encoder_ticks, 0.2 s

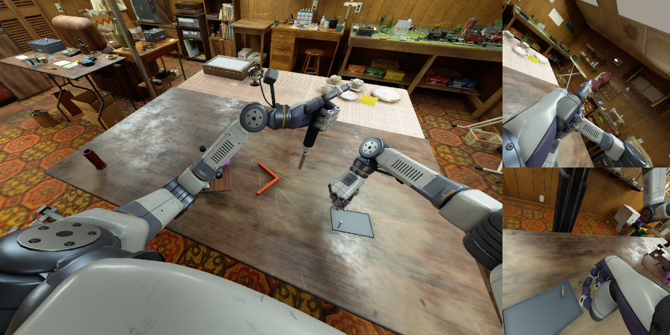R joints 72 25 -89 59 114 -96 -101, 520 -157 84, -15 -15 -98, -74 67 1, 0, tips 18 40 106, 19 55 107, 6 45 63, -10 43 56, -22 42 51. L joints 39 20 -28 109 79 -47 61, 532 -48 412, -26 -96 -5, -96 26 -4, 0, tips 65 -95 80, 23 -36 61, 5 -31 62, -11 -28 59, -28 -41 72. Torso joints 707. Base. Head 22 49. Camera 123 29 654, 60 24 -76, 37 -93 0
2872,2333,1032,2724,3340,958,901,0,18,40,106,19,55,107,6,45,63,-10,43,56,-22,42,51,2494,2274,1732,3284,2942,1514,2738,0,65,-95,80,23,-36,61,5,-31,62,-11,-28,59,-28,-41,72,707,0,0,2048,2298,2610

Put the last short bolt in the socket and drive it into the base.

2874,2333,1042,2721,3367,978,1002,0,20,51,99,21,43,99,6,45,63,-10,42,56,-21,42,51,2498,2275,1732,3286,2939,1511,2741,0,65,-95,80,22,-39,59,5,-36,56,-11,-33,54,-28,-41,71,706,0,0,2048,2297,2610
